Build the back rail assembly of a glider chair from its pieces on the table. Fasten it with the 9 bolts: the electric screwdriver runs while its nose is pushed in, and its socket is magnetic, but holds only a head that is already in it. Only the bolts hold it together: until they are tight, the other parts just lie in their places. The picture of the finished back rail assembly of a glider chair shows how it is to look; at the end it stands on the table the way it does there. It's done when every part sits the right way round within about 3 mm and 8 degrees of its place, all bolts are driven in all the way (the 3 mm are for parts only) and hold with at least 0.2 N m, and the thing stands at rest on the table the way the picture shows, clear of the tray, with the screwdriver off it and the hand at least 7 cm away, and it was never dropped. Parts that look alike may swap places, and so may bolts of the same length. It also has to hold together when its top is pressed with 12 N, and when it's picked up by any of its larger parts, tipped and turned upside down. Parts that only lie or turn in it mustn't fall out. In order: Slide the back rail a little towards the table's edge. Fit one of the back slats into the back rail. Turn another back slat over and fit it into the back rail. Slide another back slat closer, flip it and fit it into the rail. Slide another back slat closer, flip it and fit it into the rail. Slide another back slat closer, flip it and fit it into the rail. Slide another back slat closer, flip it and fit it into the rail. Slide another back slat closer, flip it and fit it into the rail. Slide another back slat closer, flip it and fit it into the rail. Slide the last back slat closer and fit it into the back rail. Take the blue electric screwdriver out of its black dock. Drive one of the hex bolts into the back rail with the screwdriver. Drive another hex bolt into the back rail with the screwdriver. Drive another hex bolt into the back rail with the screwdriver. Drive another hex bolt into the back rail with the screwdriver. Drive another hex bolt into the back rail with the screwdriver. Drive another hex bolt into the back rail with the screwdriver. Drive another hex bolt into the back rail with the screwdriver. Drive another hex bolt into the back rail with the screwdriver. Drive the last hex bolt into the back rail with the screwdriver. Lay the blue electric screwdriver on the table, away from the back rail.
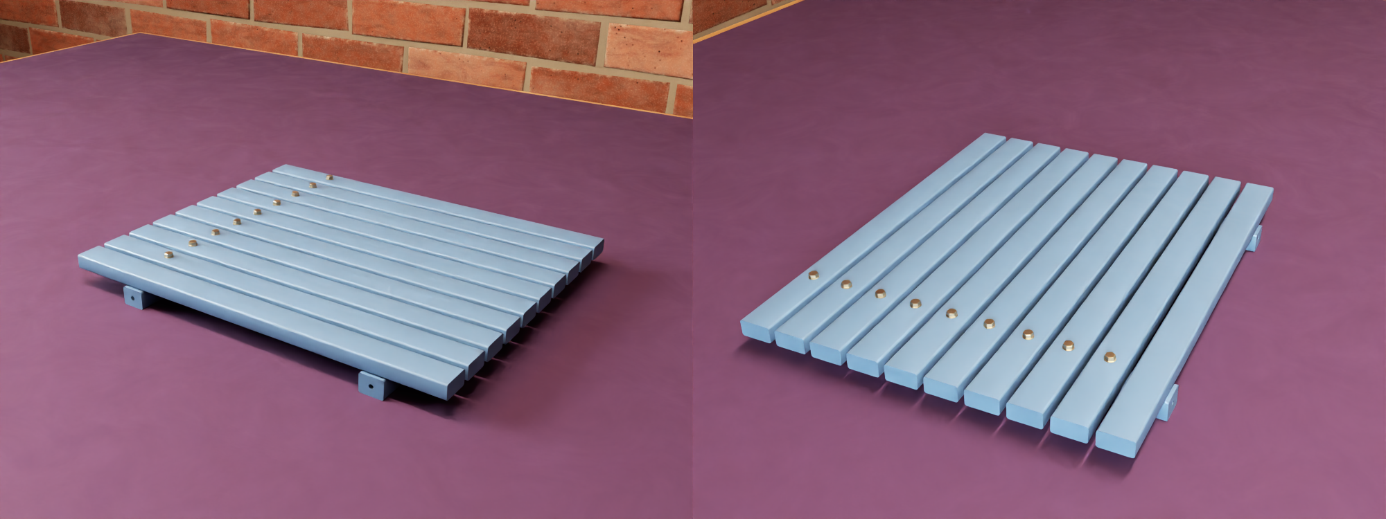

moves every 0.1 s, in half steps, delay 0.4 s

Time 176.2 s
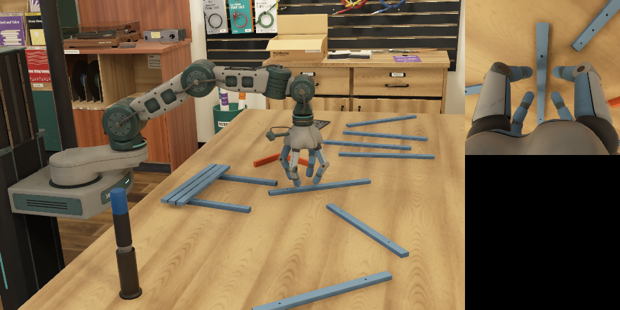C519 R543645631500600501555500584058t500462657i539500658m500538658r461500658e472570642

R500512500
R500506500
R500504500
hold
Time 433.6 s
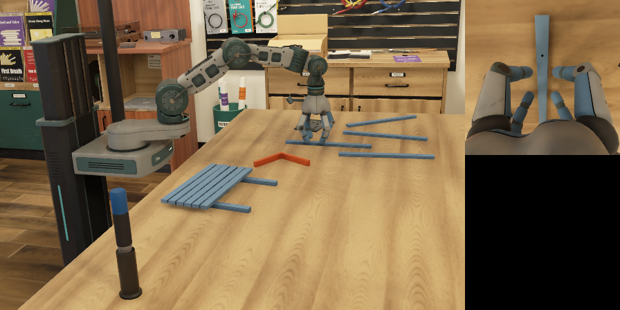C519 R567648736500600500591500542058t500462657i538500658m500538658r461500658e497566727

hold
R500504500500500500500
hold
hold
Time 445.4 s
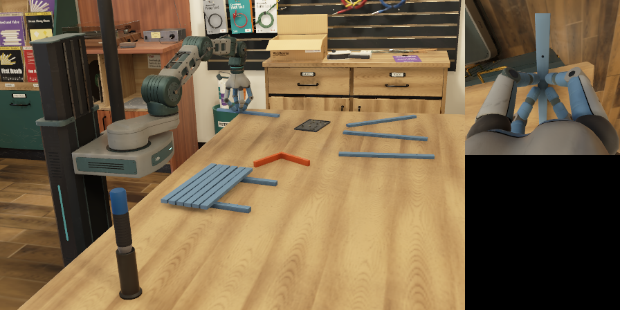C519 R498647858500600500597500525022t500480655i521500656m500521656r480500656e461571797

hold
R498502501t500519489i469500480m500469480r532500479
Rt500511494i480500489m500480489r520500488
Rt500499500i497500498m500497498r502500498
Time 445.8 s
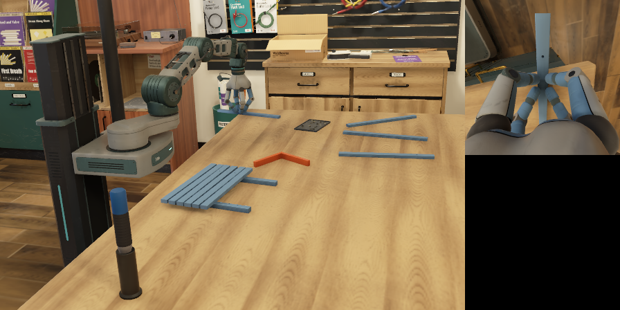C519 R499649858500600500597500525022t500480655i521500656m500521656r481500656e461572798

Rt500492502i506500501m500506501r492500501
Rt500491503i508500502m500507502r491500502
R501500497t500491502i509500502m500509502r490500502
Rt500492500i510500501m500510501r490500501
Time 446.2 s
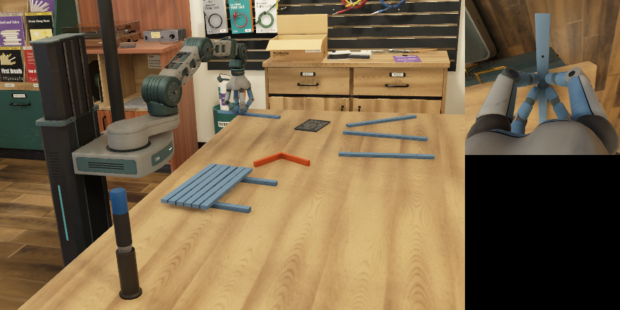C519 R499649858500600500597500525022t500480655i521500656m500521656r481500656e461572798

Rt500495500i506500500m500506500r494500500
R500498500
Ri501500500m500501500
R500498500t500494500i506500500m500506500r494500500
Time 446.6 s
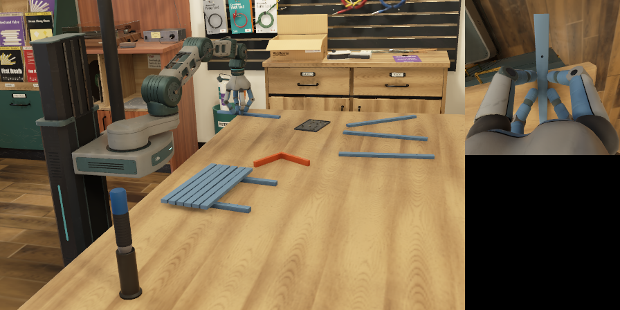C519 R499649858500600500597500525036t500472658i527500657m500527657r473500657e461572798

R500496500
R496496501
R485496507
R475498514
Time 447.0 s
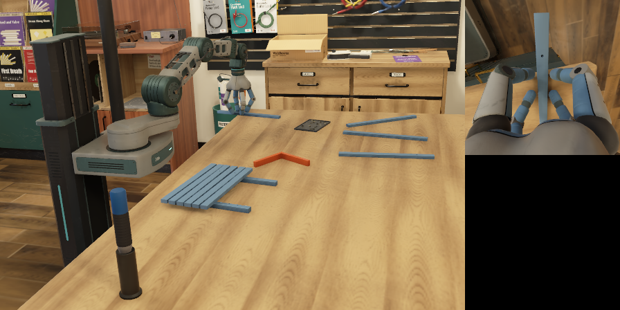C519 R499649858500600500597500525047t500467658i533500657m500532657r467500657e461572798

R465498521
R461498523
R457498524
R459500523
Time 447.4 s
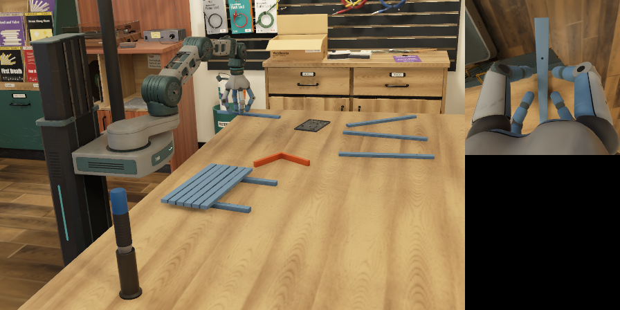C519 R497648859500600500597500525058t500461658i538500657m500538657r462500658e461571798

R464504520
R469506516
R476508512
R484510509
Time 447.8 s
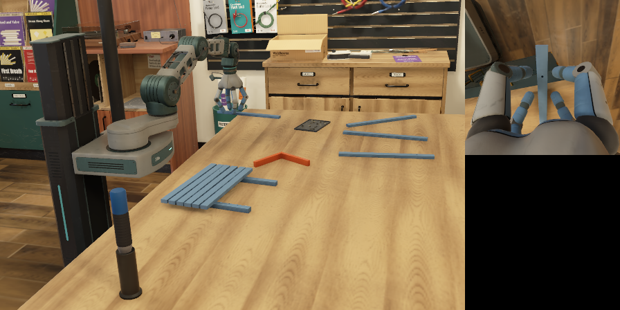C519 R489648864500600500597500525058t500461658i538500657m500538657r462500658e456571801

R489510505
R491508505
R493504504
R497502503
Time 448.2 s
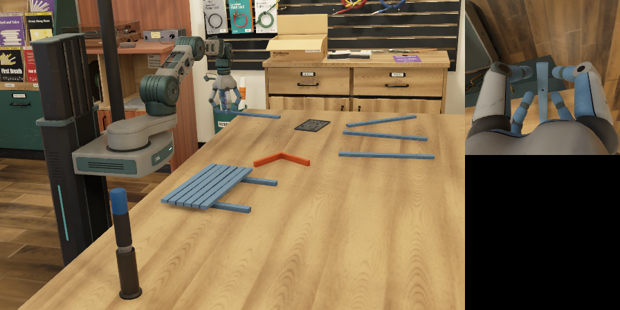C519 R483650867500600500597500525058t500461658i538500657m500538657r462500658e453571803

hold
hold
hold
hold
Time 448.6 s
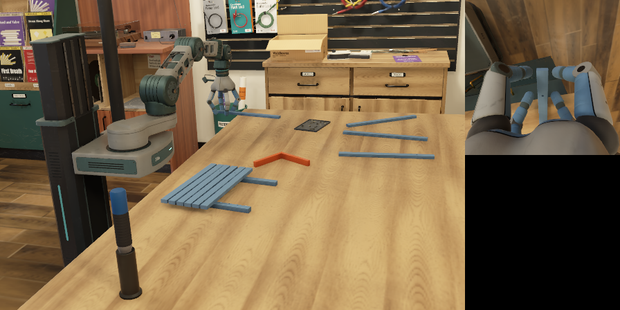C519 R481651868500600500597500525058t500461658i538500657m500538657r462500658e452572804

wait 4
Rt500505500i495500500m500495500r505500500
hold
Rt500505500r505500500
Rt500505500i495500500m500495500r505500500
Rt500505500i495500500m500495500r505500500
Rt500505500r505500500
Rt500505500i495500500m500495500r505500500
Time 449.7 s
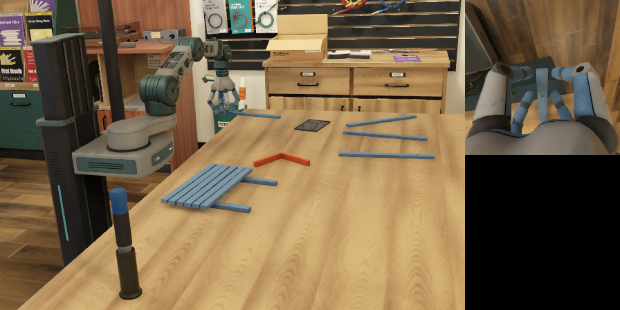C519 R481651868500600500597500525051t500465658i535500657m500535657r465500658e452572804

Rt500505500i495500500m500495500r505500500
Rt500505500r505500500
Rt500501500i495500500m500501500r505500500
Rt500503499i497500499m500497499r503500499
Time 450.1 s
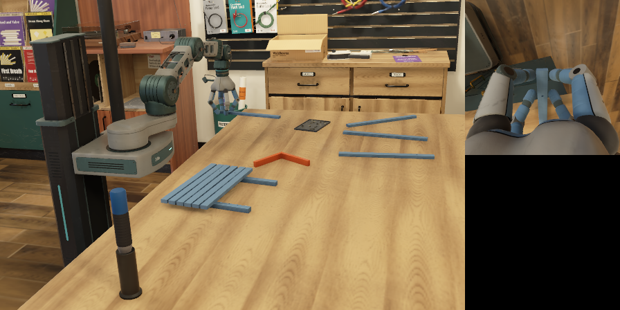C519 R481651868500600500597500525040t500470658i530500657m500530657r470500657e452572804

Rt500507497i491500496m500490496r508500496
Rt500511495i485500493m500483493r514500493
Rt500512495i483500492m500482492r516500492
Rt500511495
hold
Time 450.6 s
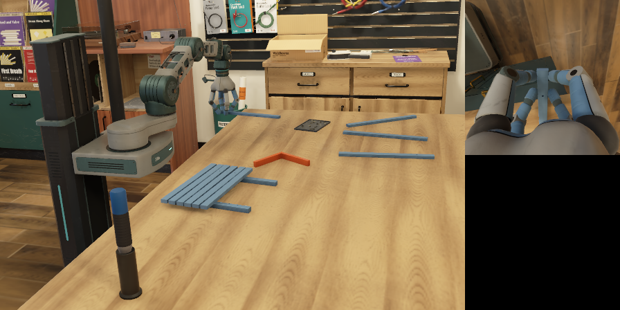C519 R481651868500600500597500525035t500474658i527500658m500528658r474500658e452572804

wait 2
Rt500510496
Re493494504
hold
Re488492508
R499496498503500497500
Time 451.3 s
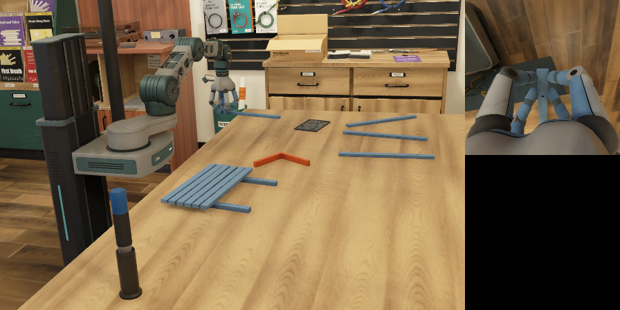C519 R481651868500600500597500525031t500476657i525500657m500526657r476500657e452572804

R497486499510500493500
R499482496516500491500
R498484494518500490500
R497490497521500487500
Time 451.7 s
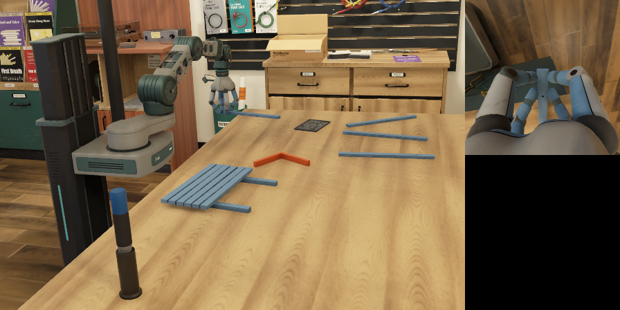C519 R482651868500600500597500525031t500476657i525500657m500526657r476500657e451571805

R497494497528500483500
R498500494538500475500m501484493
R498502492547500471500m501484493
R495504491555500468500m501484493
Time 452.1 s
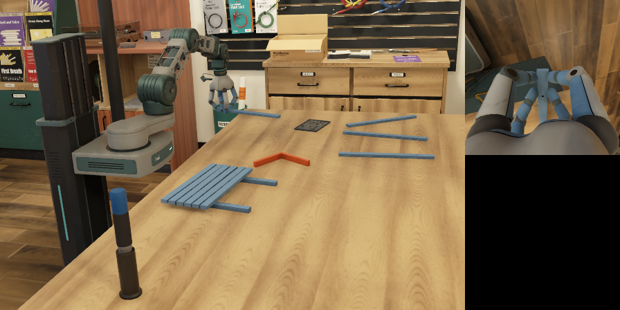C519 R481649868505599510597492525031t500476657i525500657m500526657r476500657e448561800

R495504491558500465500m501484493
R498506492562500464500m501484493
R498506492561500462500m501484493
R498508492556502466500m501484493
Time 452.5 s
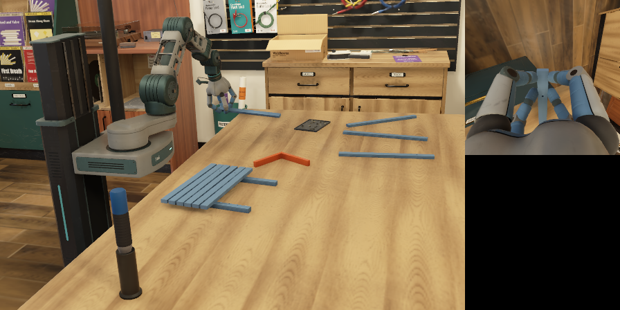C519 R481649868521591536593471520030t500476657i525500657m500525657r476500657e443550790

R495506497549500470500m501484493
R498506501544500474500t500509496m501485493
R496506501540500475500i484501493m501485493r514501494e481594600
R492508502535498477500i484501493m501485493r514501494
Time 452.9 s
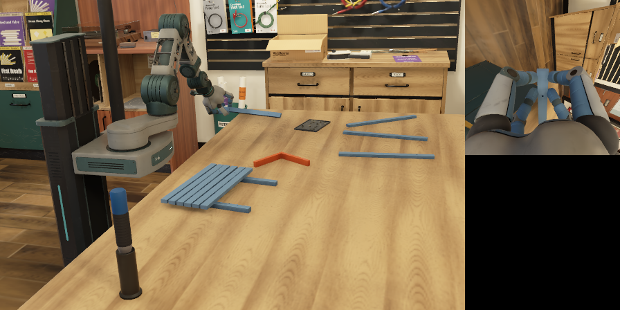C519 R482649867541560569582443500030t500476657i525500657m500525657r476500657e440548788

R496508499533500479500i484501493m501485493r514501494
R501508497535502479500i484501493m501485493
R502508499546502473500i484501493m501485493r515501493
R501508497554502466500i484501493m501485493r515501493
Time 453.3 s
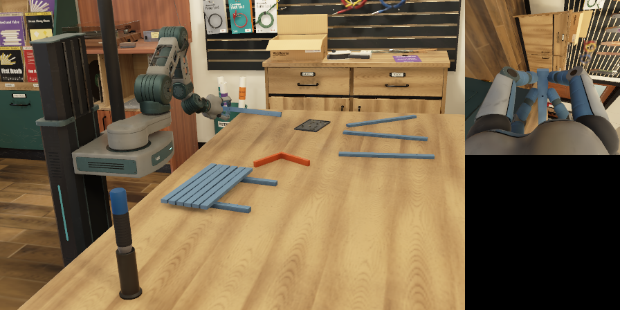C519 R481649867549526583571432480029t500476657i525500657m500525657r476500657e437563807

R503510495556502466500i484501493m501485493r515501493
R501512497551500469500i484501493m501485493r515501493e496638487
R502514499542500474500i484501493m501485493r514501493e474624477
R498512501533500479500i484501493m501485493r514501494e464608473
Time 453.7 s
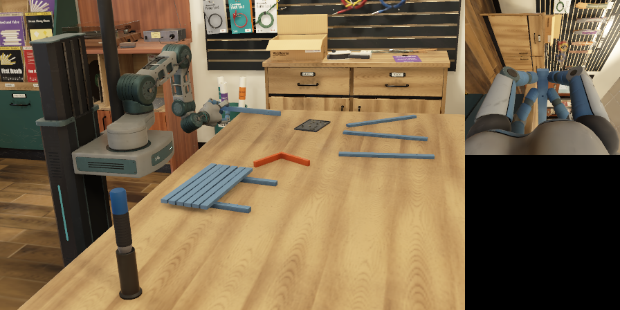C519 R480650868550495586560430462029t500476657i525500657m500525657r476500657e439583813

R499510498526500483500i484501493m501485493r514501494
R500516500518500490500i484501493m501485493r514501494e484570482
R503510501513500494500m501485493
R498506501509500495500m501485493
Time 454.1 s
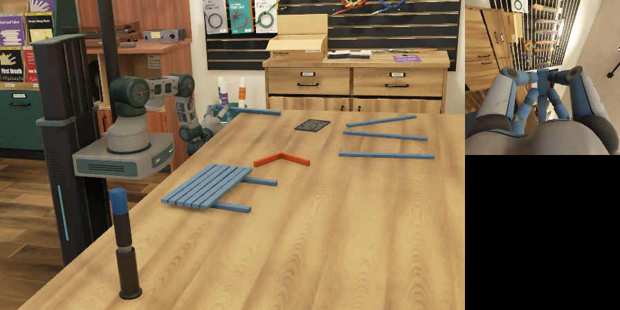C519 R481651867545454577545437436029t500476657i525500657m500525657r476500657e438611810

R501506502505500496500m501485493
R501504502503500497500m501485493
Rm501485493
Rt500507497i487501494m501488495r512501495
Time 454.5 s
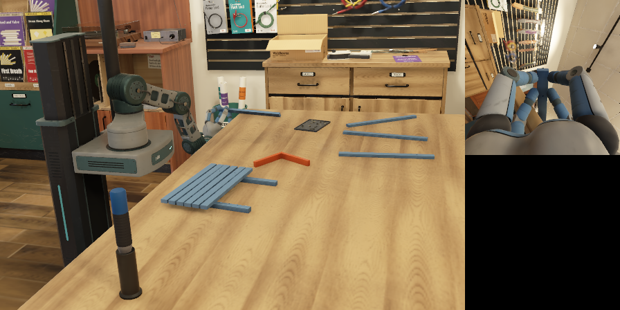C519 R481653867540439568539444427029t500476657i525500657m500524657r476500657e434626806

Rt500503499i495500498m500495498r504500498
Rt500499500i501500500m500501500r499500500
Rt500497500i503500500m500503500r497500500
Rt500495500i505500500m500505500r495500500
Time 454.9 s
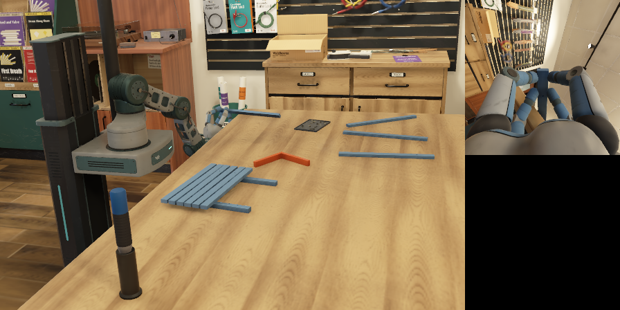C519 R481654867539436566538446425029t500476657i525500657m500524657r476500657e433630805

hold
hold
Ri500500499m500501500
Rt500495500i504500500m500504500r495500500
Rt500491500i507500500m500508500r492500500
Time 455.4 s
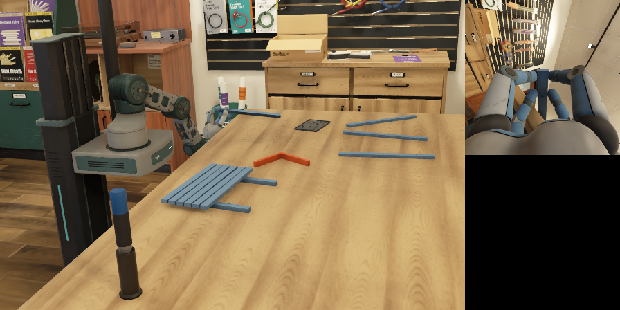C519 R481654867539436566538446425037t500472657i529500657m500528657r472500657e433630805

Ri508500501r492500501
Rm500505501
Rt500495501i506500501m500506501r494500501
Rt500493500i507500500m500507500r493500500
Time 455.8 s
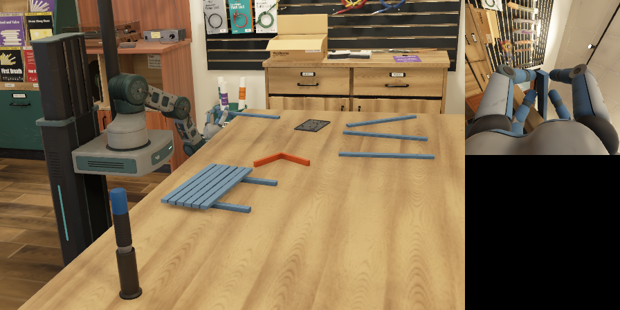C519 R481654867539436566538446425044t500469657i532500657m500531657r469500657e434630805

hold
Ri504500500m500504500r496500500
Rt500499500
hold
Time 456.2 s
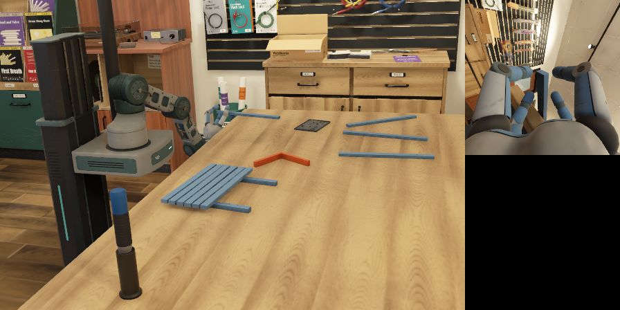C519 R481654867539436566538446425060t500460657i539500658m500539658r461500658e434630805

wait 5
R500500500498500501500
R497500497491500505500
R496500495482500510500t500499500i502500500m500501500r498500500
R495500491475500514500
R495500489467500521500t500498500i502500500m500502500r498500500
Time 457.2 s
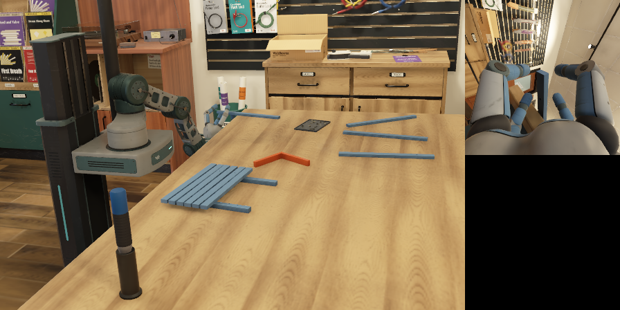C519 R481654867539436566538446425070t500455657i544500658m500544658r456500658e434630805

R492498488460500525500
R492494488452500528500
R495490489447500531500e493370519
R496486493447500531500
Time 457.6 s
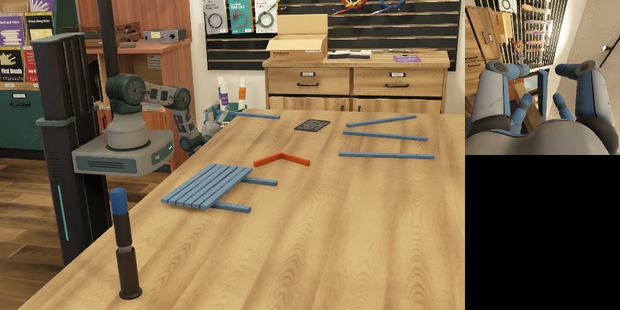C519 R480654866544450575543438434071t500455657i545500658m500545658r455500658e434621807

R496488495458502526500
R501494496466502519500e488428514
R502490499472500517500
R502488499476500516500
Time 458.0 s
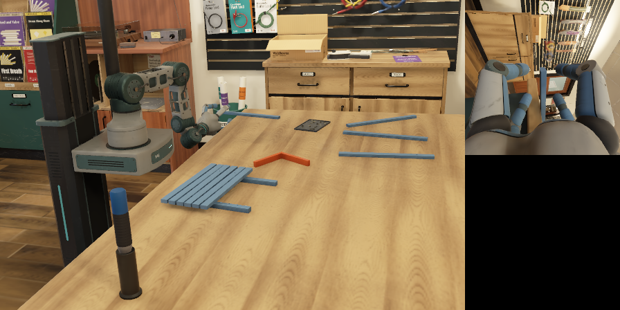C519 R478654864550489586557430458073t500454657i546500658m500546658r454500658e435596811

R502488499479502513500
R503492501484502509500
R503494501485500507500e501450462
R503494497486500509500
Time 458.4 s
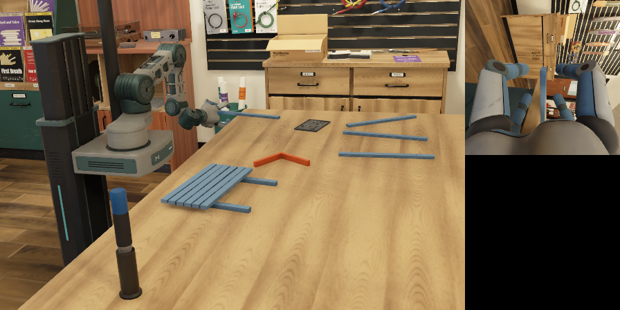C519 R478653863549518585568430476074t500454657i546500658m500546658r454500658e433578815

R499494496484500509500
R493496498482500510500
R492496500482498510500
R500490500474500517500
